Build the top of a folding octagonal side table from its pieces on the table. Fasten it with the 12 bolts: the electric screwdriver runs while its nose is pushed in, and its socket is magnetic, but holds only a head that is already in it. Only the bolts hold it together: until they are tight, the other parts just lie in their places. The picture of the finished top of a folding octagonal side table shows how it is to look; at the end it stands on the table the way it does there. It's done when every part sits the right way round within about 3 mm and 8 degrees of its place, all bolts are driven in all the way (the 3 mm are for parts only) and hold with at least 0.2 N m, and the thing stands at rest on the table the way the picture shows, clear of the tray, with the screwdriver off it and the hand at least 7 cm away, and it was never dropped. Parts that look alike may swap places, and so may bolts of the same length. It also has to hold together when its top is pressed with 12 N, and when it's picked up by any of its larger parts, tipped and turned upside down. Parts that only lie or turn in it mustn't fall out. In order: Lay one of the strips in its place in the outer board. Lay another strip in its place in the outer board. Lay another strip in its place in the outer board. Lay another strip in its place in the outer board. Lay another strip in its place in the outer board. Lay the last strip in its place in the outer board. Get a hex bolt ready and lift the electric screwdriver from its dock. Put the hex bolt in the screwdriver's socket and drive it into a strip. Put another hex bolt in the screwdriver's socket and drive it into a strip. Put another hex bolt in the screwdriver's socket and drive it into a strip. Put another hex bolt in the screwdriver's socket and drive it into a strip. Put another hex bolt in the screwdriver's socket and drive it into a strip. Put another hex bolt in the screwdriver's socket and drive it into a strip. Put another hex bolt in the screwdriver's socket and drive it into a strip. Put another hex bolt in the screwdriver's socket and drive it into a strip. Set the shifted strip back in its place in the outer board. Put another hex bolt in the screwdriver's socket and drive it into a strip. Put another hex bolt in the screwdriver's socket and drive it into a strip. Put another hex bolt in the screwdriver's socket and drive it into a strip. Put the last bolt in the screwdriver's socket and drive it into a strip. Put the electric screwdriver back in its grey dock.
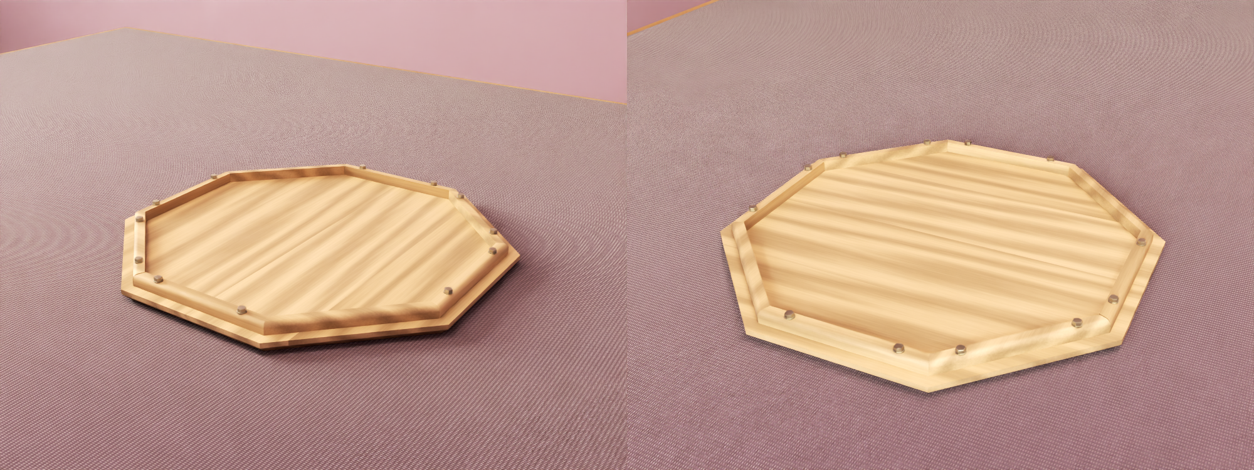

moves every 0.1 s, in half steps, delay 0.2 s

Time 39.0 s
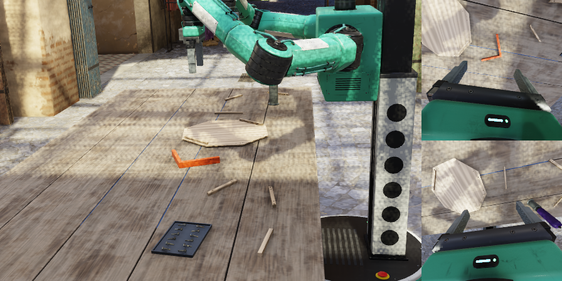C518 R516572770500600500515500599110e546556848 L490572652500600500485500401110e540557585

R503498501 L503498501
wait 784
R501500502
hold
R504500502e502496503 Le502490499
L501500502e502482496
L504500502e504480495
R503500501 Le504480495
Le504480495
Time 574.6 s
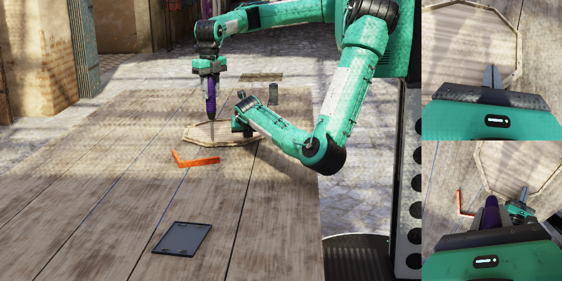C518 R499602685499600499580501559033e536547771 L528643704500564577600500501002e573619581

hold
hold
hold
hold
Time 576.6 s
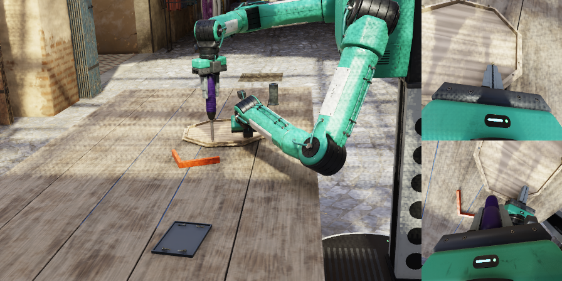C518 R499602685499600499580501559033e536547771 L528643704500564577600500501002e573619581

hold
hold
hold
hold
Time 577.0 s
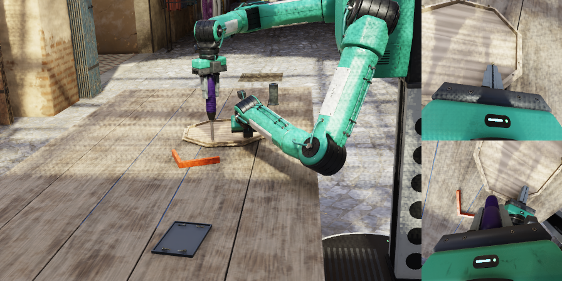C518 R498603685499600499580501559033e536547771 L528643704500564577600500501002e573619581

hold
hold
hold
hold
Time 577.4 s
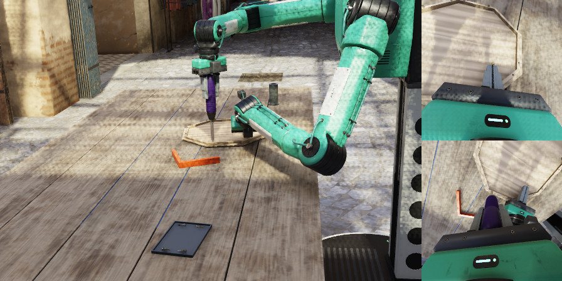C518 R498602685499600499580501559033e536547771 L528643704500564577600500501002e573619581

hold
hold
hold
hold
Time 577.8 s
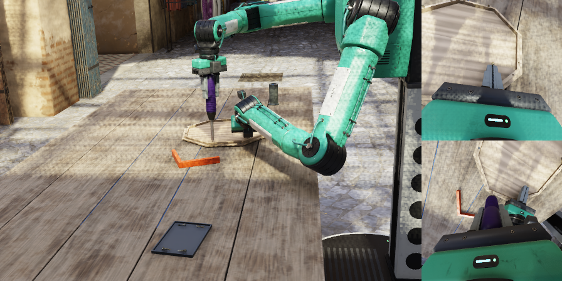C518 R499603685499600499580501559033e536547771 L528643704500564577600500501002e573619581

hold
hold
hold
hold
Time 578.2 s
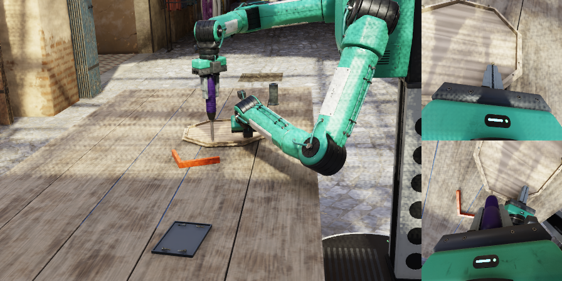C518 R499602685499600499580501559033e536547770 L528643704500564577600500500002e573619581

hold
hold
hold
hold
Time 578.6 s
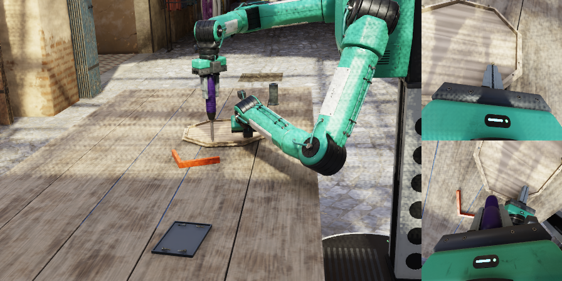C518 R499602685499600499580501559033e536547771 L528643704500564577600500501002e573619581

hold
hold
hold
hold
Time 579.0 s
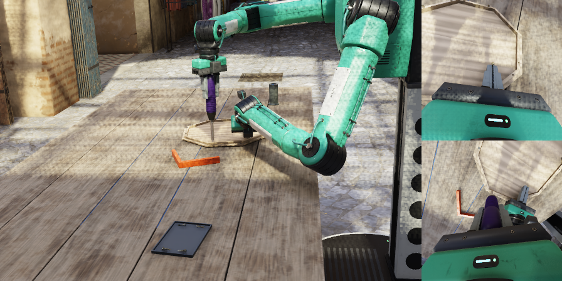C518 R499602685499600499580501559033e536547770 L528643704500564577600500501002e573619581

hold
hold
hold
hold
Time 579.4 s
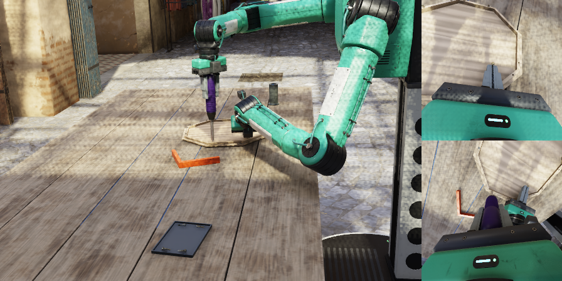C518 R499603685499600499580501559033e536547770 L528643704500564577600500501002e573619581

hold
hold
hold
hold
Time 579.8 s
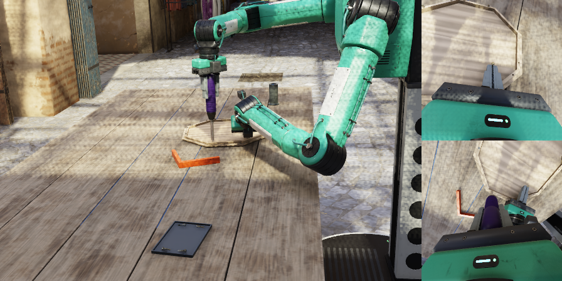C518 R499602685499600499580501559033e536547771 L528643704500564577600500500002e573619581

hold
hold
hold
hold
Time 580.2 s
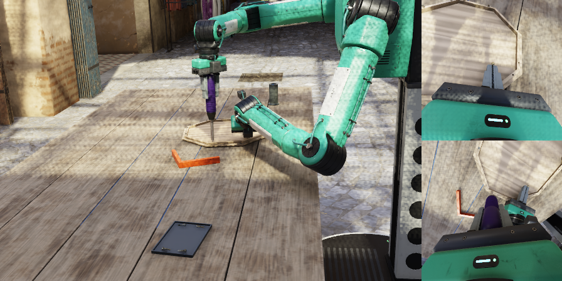C518 R499602685499600499580501559033e536547770 L528643704500564577600500500002e573619581

hold
R504512502
R504510502
hold
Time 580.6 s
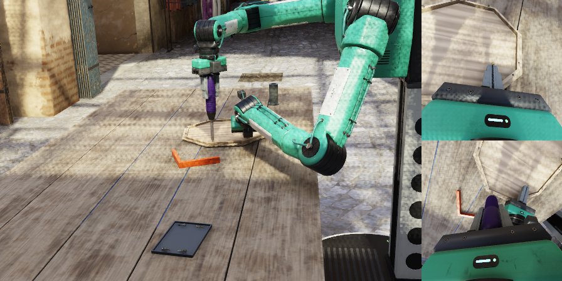C518 R499602685499600499580501559033e536547771 L528643704500564577600500501002e573619581

hold
hold
hold
hold
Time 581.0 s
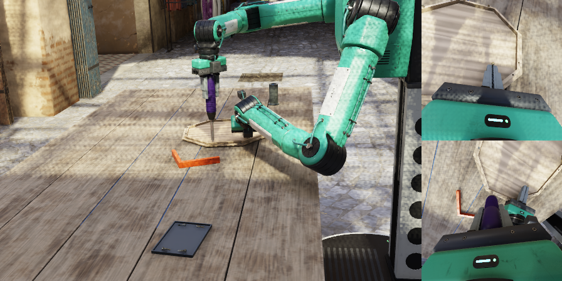C518 R498603685499600499580501559033e536547770 L528643704500564577600500500002e573619581

hold
R504508502
hold
hold
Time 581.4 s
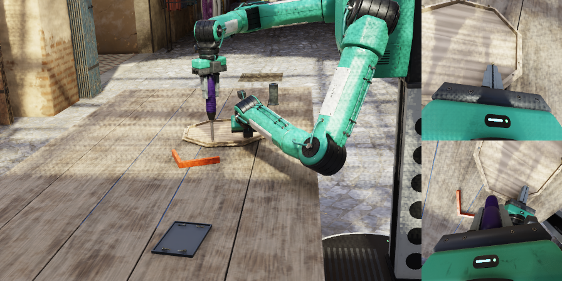C518 R498602685499600499580501559033e536547770 L528643704500564577600500501002e573619581

hold
hold
hold
hold
